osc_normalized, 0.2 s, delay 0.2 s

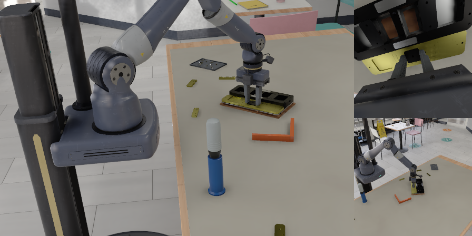R 522 288 35, -1 0 -100, 76 -65 0, 33. Base. Camera 227 -1271 763, 1 90 -44, 100 -5 -8

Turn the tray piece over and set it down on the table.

[-0.001, 0.003, -0.014, 0.000, 0.000, 0.000, 1.00, 0.000, 0.000, 0.000]
